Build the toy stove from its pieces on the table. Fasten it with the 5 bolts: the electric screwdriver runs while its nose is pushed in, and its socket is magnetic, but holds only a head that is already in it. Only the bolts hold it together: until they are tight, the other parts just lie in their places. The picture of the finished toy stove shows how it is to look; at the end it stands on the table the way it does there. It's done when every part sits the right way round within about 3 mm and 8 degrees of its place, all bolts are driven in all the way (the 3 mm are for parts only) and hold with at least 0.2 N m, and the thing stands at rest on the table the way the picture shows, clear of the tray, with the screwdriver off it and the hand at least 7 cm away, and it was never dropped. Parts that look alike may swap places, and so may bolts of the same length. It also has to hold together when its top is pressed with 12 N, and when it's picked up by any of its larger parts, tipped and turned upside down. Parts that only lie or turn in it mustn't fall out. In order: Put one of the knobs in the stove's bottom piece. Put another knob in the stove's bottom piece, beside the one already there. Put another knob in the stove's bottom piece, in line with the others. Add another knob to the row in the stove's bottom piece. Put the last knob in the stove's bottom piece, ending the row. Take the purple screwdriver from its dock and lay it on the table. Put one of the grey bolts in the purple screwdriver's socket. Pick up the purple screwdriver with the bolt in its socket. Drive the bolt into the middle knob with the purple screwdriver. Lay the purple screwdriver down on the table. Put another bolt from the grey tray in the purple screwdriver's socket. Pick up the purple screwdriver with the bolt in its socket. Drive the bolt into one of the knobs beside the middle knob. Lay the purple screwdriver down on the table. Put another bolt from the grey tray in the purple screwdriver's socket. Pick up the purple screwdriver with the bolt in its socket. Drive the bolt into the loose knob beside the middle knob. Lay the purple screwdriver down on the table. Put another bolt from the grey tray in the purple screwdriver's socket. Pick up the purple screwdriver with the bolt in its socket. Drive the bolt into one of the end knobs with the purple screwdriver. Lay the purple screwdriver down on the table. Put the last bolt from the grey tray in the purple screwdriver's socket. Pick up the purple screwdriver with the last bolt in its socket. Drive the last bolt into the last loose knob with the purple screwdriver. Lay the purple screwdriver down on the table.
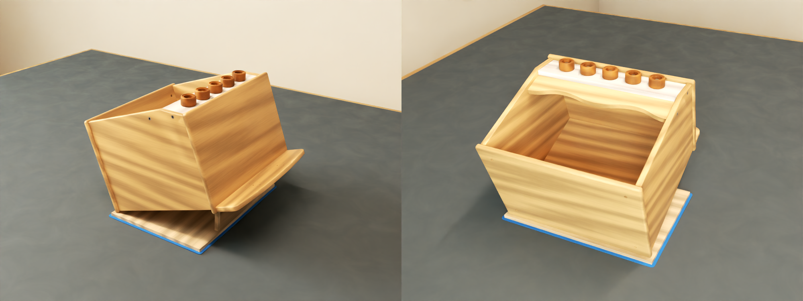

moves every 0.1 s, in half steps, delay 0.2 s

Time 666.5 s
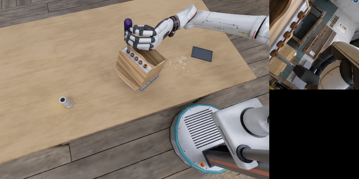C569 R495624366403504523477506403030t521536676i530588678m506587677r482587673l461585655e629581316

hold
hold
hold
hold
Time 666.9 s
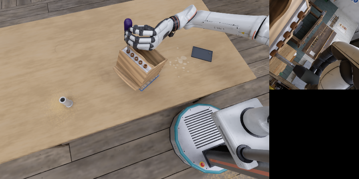C569 R495624366403504523477506403030t521536676i530588678m506587677r482587673l461585655e629581316

hold
hold
Ri499486496
hold
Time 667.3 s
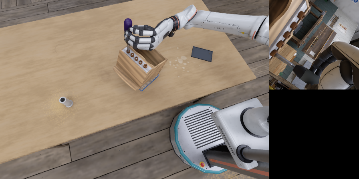C569 R495624366403504523477506403030t521536676i530588678m506587677r482587673l461585655e629581316

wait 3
Ri500486496
hold
hold
Rt504529491
hold
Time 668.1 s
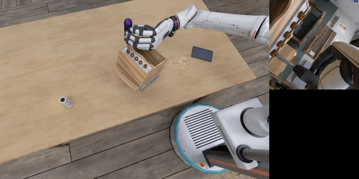C569 R495624366403504523477507403030t521536676i529588678m506587677r482587673l461585655e629581316

hold
hold
hold
hold
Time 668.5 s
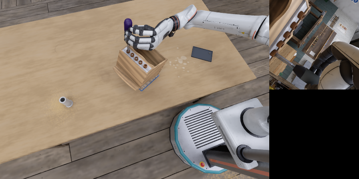C569 R495624366403504523477507403030t521536676i529588678m506587677r482587673l461585655e629581316

Rr501496499
hold
hold
hold
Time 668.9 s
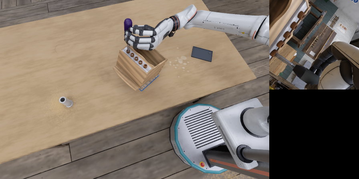C569 R495624366403504523477507403030t521536676i529588678m506587677r482587673l461585655e629581316

hold
hold
hold
hold
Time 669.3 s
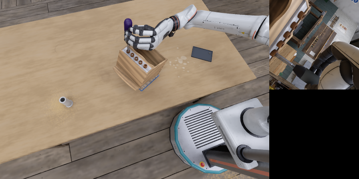C569 R495624366403504523477507403030t521536676i529588678m506587677r483587673l461585655e629581316

hold
hold
hold
hold
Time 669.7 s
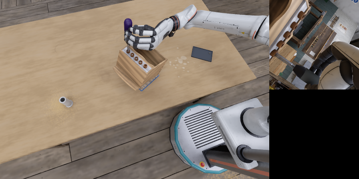C569 R495624366403504523477507403030t521536676i529588678m506587677r483587673l461585655e629581316

hold
hold
hold
hold
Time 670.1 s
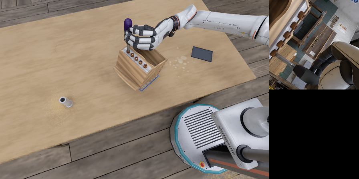C569 R495624366403504523477507403030t521536676i529588678m506587677r483587673l461585655e629581316

hold
hold
hold
hold
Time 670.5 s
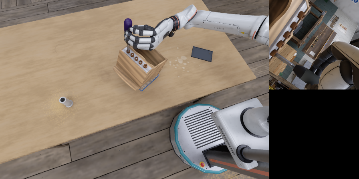C569 R495624366403504523477507403030t521536676i529588678m506587677r483587673l461585655e629581316

hold
hold
hold
hold
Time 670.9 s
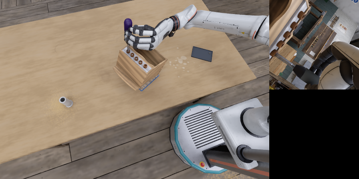C569 R495624366403504523477507403030t521536676i529588678m506587677r483587673l461585655e629581316

hold
R503502499
R503500499t504529492
R504494498
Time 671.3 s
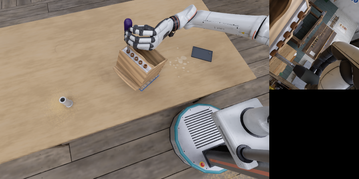C569 R495624366403504523477507403030t521536676i529588678m506587677r483587673l461585655e629581316

R504484498
R504470498m500492497
R507450497
R520434494502496497500
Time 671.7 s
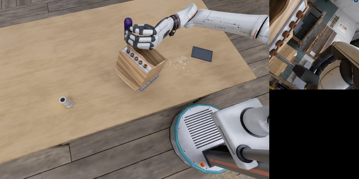C569 R495623366403506523477507403030t522536676i530588678m506587677r483586673l461585655e629581316

R537438497508490491500t500528492i499484495
R556454497516482482500m501492497
R571476495521474473500
R582500493526470467500
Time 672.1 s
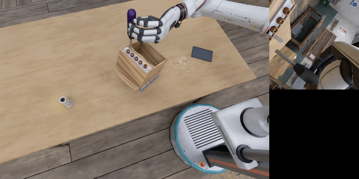C569 R499612365402508520481510402029t524537676i529589679m505587677r483585672l461585655e633578314

R590518495531466463500t499528492
R591530494532462461500
R590538493531462458500t498528492
R586546491531464458500
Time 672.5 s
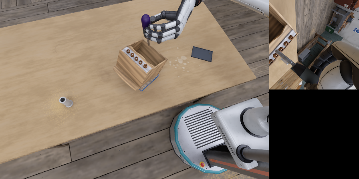C569 R518613364405531501510534406029t524537676i529589679m506587677r483585672l461585655e636576315

R583552488530464460500
R580556486530464460500
R575558486528466459500
R572558486527468460500t498528492
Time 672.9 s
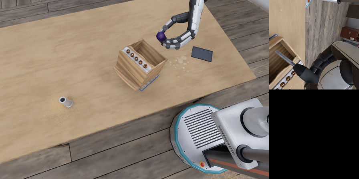C569 R536623362419557487545547424029t524537676i529589679m506587677r483585672l461585655e636577315

R573562485526468462500
R573566485528468463500
R572570484528470463500t498528492
R569572484525470464500i500483494
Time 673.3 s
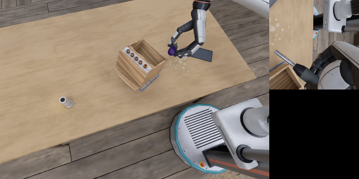C569 R551637360440578485572546448029t523538677i529589679m506587677r483585672l461585655e635575311

R568574486524470466500t498528491
R565578487523472467500
R563578486522474469500i500485495r500497499
R559582485521476471500
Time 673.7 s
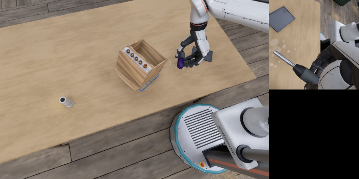C569 R566653357462592491590535474029t522537677i530588678m506587677r483586673l461585655e636571303

R555584487521478473500
R552588488518482478500
R548592488514484481500
R539584491509490486500
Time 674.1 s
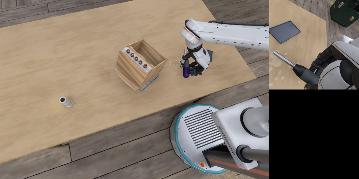C569 R577672354481598502598519495029t522537676i530588678m506587677r482586673l461585655e636570298

R527574495505494492500
R515558498
R507542497
R504526498
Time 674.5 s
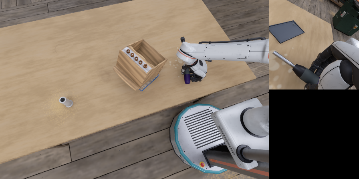C569 R584691353489599507599511503029t522537676i530588678m506587677r482586673l461585655e632572298

R502516497
R501506498t498528492
hold
R503498499
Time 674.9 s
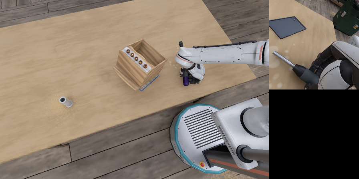C569 R585697353489599507599511503029t522537676i530588678m506587677r482586673l461585655e629574300

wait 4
R501502498t499523494i499488497m500494498r500497499
R501500498t499509498i500496499m500498499r500499500
Rt500499500i500501500m500501500r500501500
Rt500499500i500501500m500501500r500501500l500502500
Rt500498500i500502500m500502500r500502500l500503500
Rt500498500i500502500m500502500r500503500l500503500
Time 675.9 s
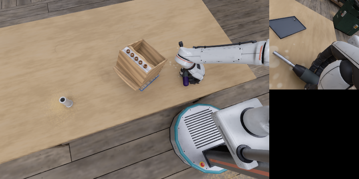C569 R585697353489599507599511503032t522535677i530590679m506588678r482587673l461585655e628574300

Rt499496500i500506500m500506500r500506500l500506500
Rt499495499i500509499m500509500r500511500l501511500
Rt499498499l501512500
R503498499t500501500i500503500r500506500l500509500
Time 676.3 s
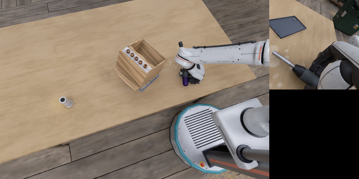C569 R584697353489599507599511503041t522531677i530594678m506593678r482592673l461591655e628574300

Rt500500501i500503500m500504500r500505500l499507500
Rt500500501m500504500
R503494499l500503500
R503488499t500498499i500504500m500504500r500504500l500504500
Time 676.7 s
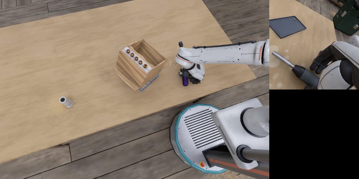C569 R585697353489599507599511503048t521531677i530600678m506599678r482601673l461603655e628574300

R503482499r500503500
R502472501t500498500
R501462498
R501456498
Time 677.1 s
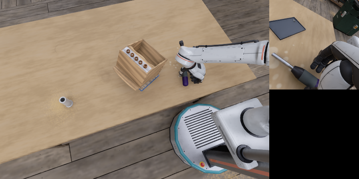C569 R585695353489599507599511503055t521528676i530605678m506605678r482606673l461608655e629573300

R501456498
R502470501
R503490499
hold
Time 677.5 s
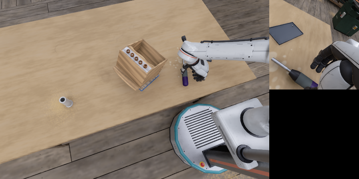C569 R585686353489599507599511503056t521528677i530605678m506605678r482606673l461608655e633571297

hold
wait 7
Rt500499500i499501501
Rt500492501i498510502m500490495r500495498
Rt500478502i496525502m501470475r501475485l503484497
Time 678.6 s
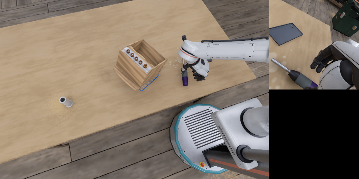C569 R585685353489599507599511503056t521528677i530605678m506605678r482606673l461608655e633571297

Rt501470501i494531500m502459447r503455458l507461481
Rt501471498i494527497m502473446r503459437l509450451
Rt500478496i496518496m502491460r503480446l505468437
Rm501499483l502490454
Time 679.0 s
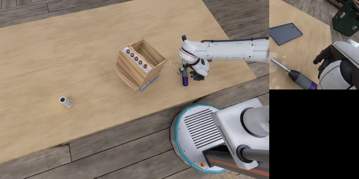C569 R585685353489599507599511503078t522501679i525636680m507566635r484566641l466576642e633571297

Rm500499491l500500481
Rm500499496r500501493l501501495
Rr500500497
Rr500500497
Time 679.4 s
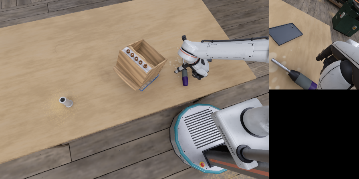C569 R585685353489599507599511503099t521485675i522649676m509562607r486556599l470555586e633571297

Rr500501498
R503496499t500507502i500498501
R508478503500500504500t500513502i499493502
R514452509500498512500t500517501i499489501
R526444519489492521500t500512500i500488501
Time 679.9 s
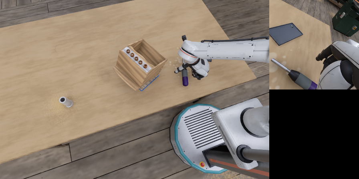C569 R585685353489599507599511503098t521486675i522648676m509562605r486557594l470556585e633570297

R535452531477484526500t500510500i500489500
R541468540469476530500t500511500i500488500
R542480543470470533500t500514500i500489500
R543490541473466535500t500511500i500489500
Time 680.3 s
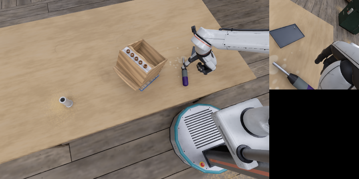C569 R589675357475597497597525507072t521504677i521633678m509562605r486557594l470556585e645565295

R541494540478464536500t500509498i500488500
R541498540482464536500t500508492i500488494
R540502537487462536500t500509485i500488486
R540506537493460538500i502488480
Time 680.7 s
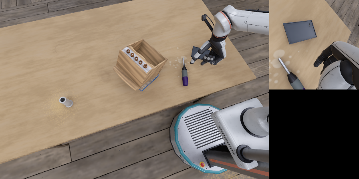C569 R598672366456584468583552522049t521519676i521617678m509562605r486557594l470556585e654564297

R539508536499462539500t500503492i502490486
R539508536504460538500t502507492i502490493
R537510535510460537500t502512493i501491498
R534510533515460536500t502511495i501489499
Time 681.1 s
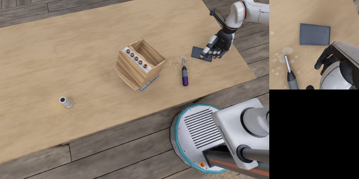C569 R606673374447566447556574537031t522528662i523600658m509562605r486557594l470556585e658565303

R533510530521460534500i501488500
R535512531525460532500t501503500i501494500
R535512531529460530500t500506500i500495500
R533512530532460527500t500509500i500497500
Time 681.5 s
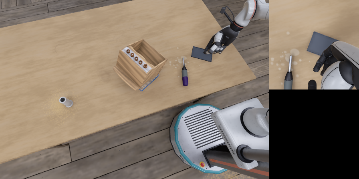C569 R613675381449557436519580556012t524541655i525587657m509562605r486557594l470556585e662566309

R532512527536462525500t500506500i500499500
R532512525540464523500t501501499i501495498m500500499r500500499l500500499
R530512524542464519500t501505496i502489495m500500496r500500496l500500496
R530514524544464513500t502511494i503485493m500500495r500500496
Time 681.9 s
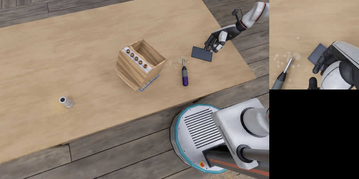C569 R621678388457561434482566573002t524549655i525583657m509562605r486557594l470556585e666568314

R530514524546466510500t501511495i502490495m500500495r500500496l501501496
R531516522545468507500t499499503i498508504m500500504r500500503l500500503
R531518522547468504500m500499505r500500503l500499504
R531522522548468499500m500500503
